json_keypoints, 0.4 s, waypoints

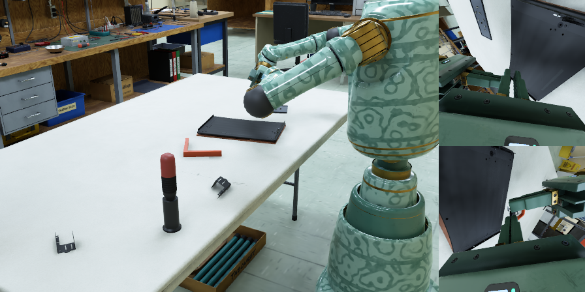R 535 -6 134, -3 77 -64, -56 52 65, 1. L 504 9 116, 57 -51 -64, -2 77 -64, 9. Base. Camera -249 1512 648, 48 -79 -38, -86 -52 -2
{"right": {"points": [539.1, -98.6, 210.3, 541.3, -12.0, 126.6, 529.5, -1.0, 140.4]}, "left": {"points": [435.9, 70.5, 193.5, 503.7, 20.0, 107.1, 504.5, -2.3, 125.5]}, "base": [0.0, 0.0, 0.000]}

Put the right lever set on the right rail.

{"right": {"points": [539.0, -98.6, 210.4, 540.9, -11.6, 127.1, 529.8, -1.2, 140.1]}, "left": {"points": [409.1, 93.0, 222.0, 477.1, 42.9, 135.5, 477.8, 20.1, 154.3]}, "base": [-0.1, 0.0, 0.000]}
